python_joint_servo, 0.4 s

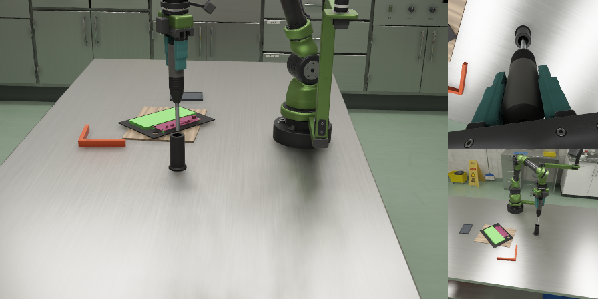R joints -21 14 18 83 -35 100 -27, 340 237 283, 0 1 -100, -56 83 0, 37. Camera 156 1829 712, 4 -92 -38, -100 -4 1
arm.servo_j([-0.361, 0.252, 0.307, 1.446, -0.613, 1.744, -0.469])
arm.gripper.move(0.037)

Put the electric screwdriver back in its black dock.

arm.servo_j([-0.356, 0.263, 0.307, 1.530, -0.564, 1.620, -0.415])
arm.gripper.move(0.028)
